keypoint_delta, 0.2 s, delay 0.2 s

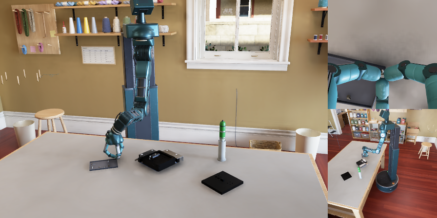R -287 774 1549, 0 100 0, 100 0 -4, 6, tips 0 -12 137, 10 6 136, -10 6 136. Base. Camera 1548, -1 30 95, 100 3 0

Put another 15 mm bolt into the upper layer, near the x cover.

R500501500506499500494499501t500505500i497498500m504498501 B500500500
